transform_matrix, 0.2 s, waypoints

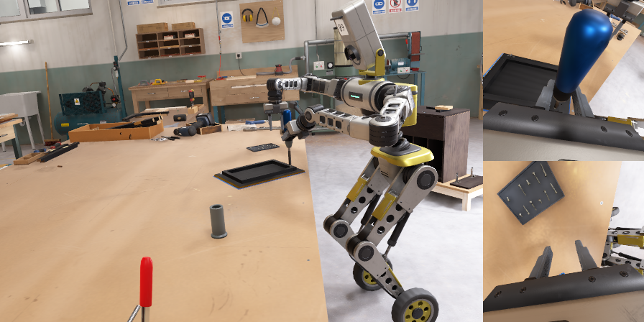R 353 -354 123, 1 0 -100, -99 14 -1, 45. L 412 11 153, 24 -81 -53, -96 -28 0, 34. Base. Camera 937 1622 521, -19 -95 -26, -97 22 -8
right matrix: -0.140 -0.990 0.012 0.353 -0.990 0.140 -0.001 -0.354 -0.001 -0.012 -1.000 0.123; gripper: 0.045
left matrix: 0.150 -0.959 0.240 0.412 -0.509 -0.283 -0.813 0.011 0.848 0.000 -0.531 0.153; gripper: 0.034
base: 0.000 0.000 0.000

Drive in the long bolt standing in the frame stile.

right matrix: -0.139 -0.990 0.012 0.352 -0.990 0.139 -0.001 -0.354 -0.001 -0.012 -1.000 0.123
left matrix: 0.149 -0.959 0.241 0.412 -0.508 -0.283 -0.814 0.013 0.849 -0.001 -0.529 0.154; gripper: 0.024
